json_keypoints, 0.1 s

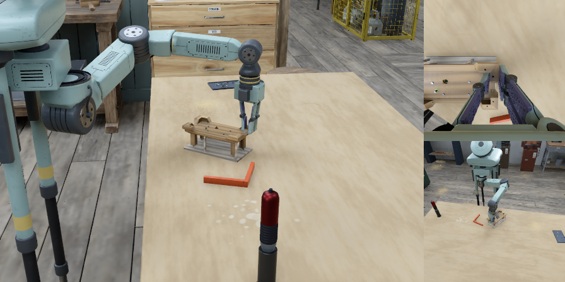R 741 238 93, 0 -1 -100, 82 -57 0, 17. Base. Camera 517 -1359 760, 6 91 -41, 100 -7 0
{"arm": {"points": [741.1, 239.4, 213.3, 725.6, 248.7, 93.3, 755.8, 228.0, 93.3]}, "base": [0.0, 0.0, 0.000]}

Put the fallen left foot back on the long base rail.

{"arm": {"points": [741.1, 239.4, 211.3, 719.3, 253.0, 91.2, 762.1, 223.7, 91.3]}, "base": [0.0, 0.1, 0.000]}
